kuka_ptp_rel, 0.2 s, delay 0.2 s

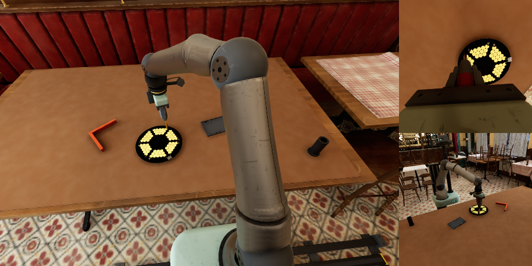R joints -4 37 28 86 -19 59 -67, 577 233 121, 5 3 -100, -97 -24 -5, 30. Torso joints 406. Base. Camera 7 140 653, 64 -7 -77, -12 -99 0

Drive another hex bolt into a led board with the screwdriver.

PTP_REL {A1 0.13, A2 -0.41, A3 0.18, A4 -0.48, A5 0.23, A6 0.84, A7 -0.22}
GRIP(0.2)
